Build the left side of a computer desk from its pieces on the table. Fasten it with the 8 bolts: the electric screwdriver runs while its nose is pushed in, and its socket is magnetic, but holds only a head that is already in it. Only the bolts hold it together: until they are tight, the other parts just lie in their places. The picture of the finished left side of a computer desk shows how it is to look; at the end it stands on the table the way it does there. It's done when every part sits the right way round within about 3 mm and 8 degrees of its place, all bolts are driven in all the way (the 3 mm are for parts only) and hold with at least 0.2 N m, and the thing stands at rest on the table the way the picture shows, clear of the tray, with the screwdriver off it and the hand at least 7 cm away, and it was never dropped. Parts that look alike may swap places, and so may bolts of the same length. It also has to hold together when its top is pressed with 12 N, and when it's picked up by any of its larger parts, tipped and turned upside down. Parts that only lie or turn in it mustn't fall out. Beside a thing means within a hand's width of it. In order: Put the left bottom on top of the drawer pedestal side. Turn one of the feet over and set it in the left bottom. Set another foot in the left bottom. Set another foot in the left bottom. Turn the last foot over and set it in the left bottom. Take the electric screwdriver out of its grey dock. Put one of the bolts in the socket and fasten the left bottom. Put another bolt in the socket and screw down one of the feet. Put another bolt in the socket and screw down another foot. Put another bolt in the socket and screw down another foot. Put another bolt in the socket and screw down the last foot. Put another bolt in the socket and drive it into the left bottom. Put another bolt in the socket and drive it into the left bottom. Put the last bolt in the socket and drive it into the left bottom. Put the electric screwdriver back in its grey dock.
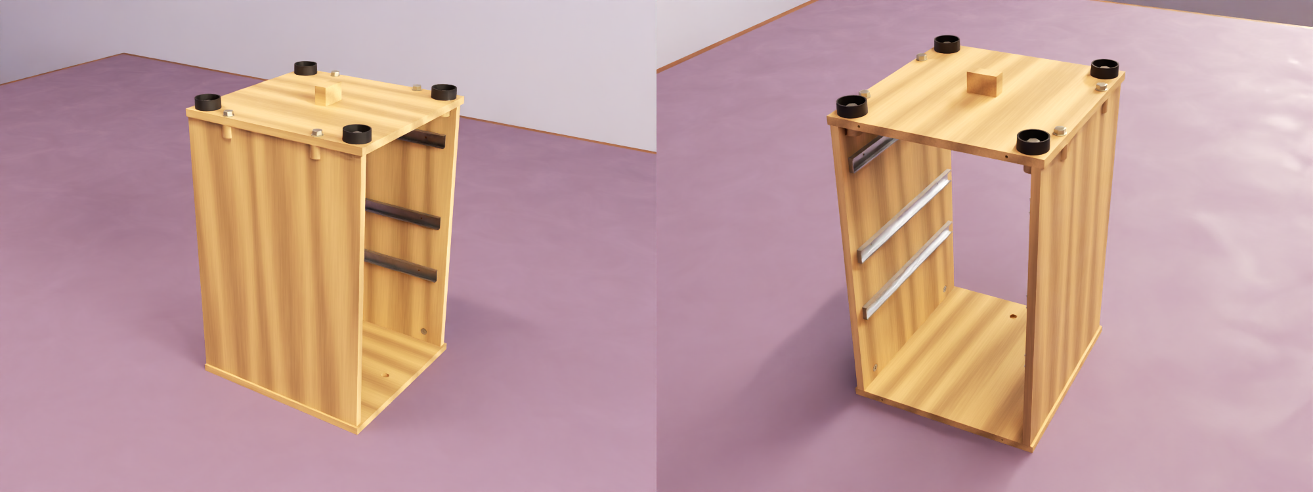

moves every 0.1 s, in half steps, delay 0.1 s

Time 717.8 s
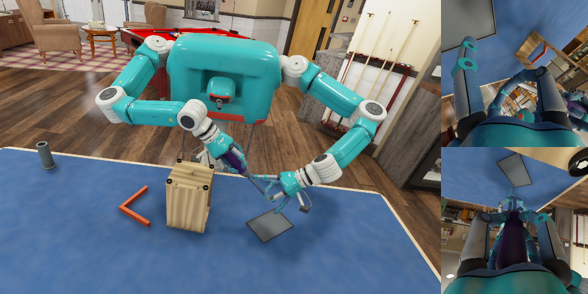C533 R528616400571570492536474589025t500480623i518500623m500519622r481500623e426590434 L553642397427568507478487403000t500505611i576500622m500494611r419500620e640584444

R501496502477478502500i472498483m499473483r531498480
R500496503509508499500i472498483m499473483r531498480
R500494503541540496500i472498483m499473483r531498480
R500496503560560494500i472498483m499473483r531498480
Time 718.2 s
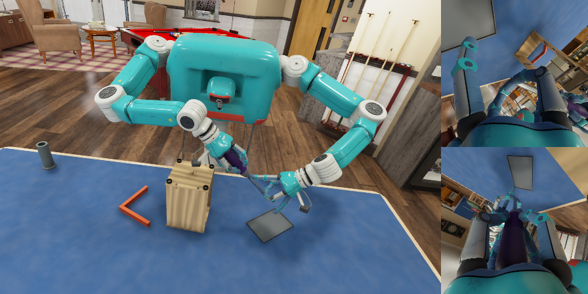C533 R528616400571570492529480594025t500480623i518500623m500519622r481500623e426590434 L553642397427568507478487403000t500505611i576500622m500494611r420500620e640584444

R502496503564566494500i472498483m499473483r531498480
R501494502564566494500i472498483m499473483r531498480
R501494502564566494500i472498483m499473483r531498480
R501496502550552494500i472498483m499473483r531498480
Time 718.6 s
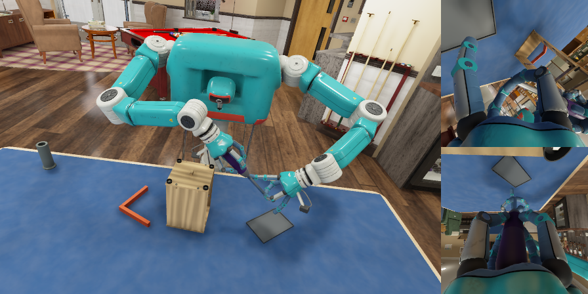C533 R528616400570571492564442550025t500480623i518500623m500519622r481500623e427592435 L553642397427568507478487403000t500505611i576500622m500494611r420500620e640583444

R500496503525526497500i472498483m499473483r531498480
R500496503496494501500i472498483m499473483r531498480
R501496502465466503500i472498483m499473483r531498480
R501496502452452505500i472498483m499473483r531498480
